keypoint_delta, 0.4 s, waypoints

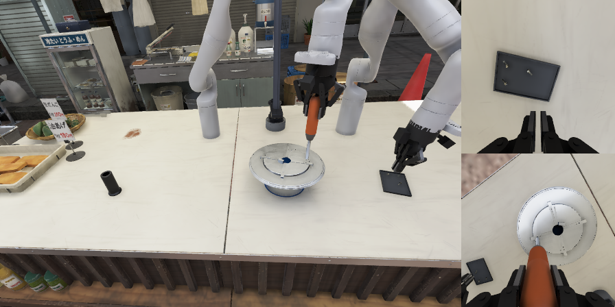R 217 278 586, -1 100 1, -78 -1 62, 32. L 500 475 555, -15 99 1, -14 -2 -99, 6. Camera 574, -4 58 82, 100 8 0

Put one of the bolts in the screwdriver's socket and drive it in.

R500499500492499506508499494 L508516504548503498515501502
